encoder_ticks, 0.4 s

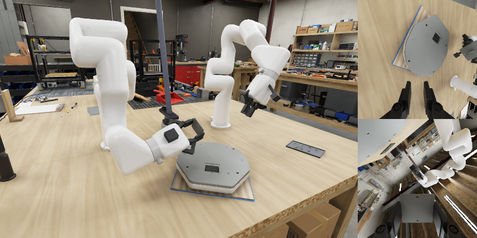R joints 0 29 -2 133 88 106 54, 429 -90 184, -8 97 23, -80 -20 56, 57. L joints 43 -27 -34 146 19 53 -6, 401 195 217, -1 -51 -86, -10 -86 51, 24. Camera 978 -419 456, -84 41 -34, 43 90 2
2043,2378,2020,3563,3046,3256,2659,57,2534,1741,1657,3709,2268,2651,1978,24

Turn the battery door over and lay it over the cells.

2038,2427,2073,3600,3130,3328,2625,48,2526,1759,1678,3706,2350,2643,2124,24
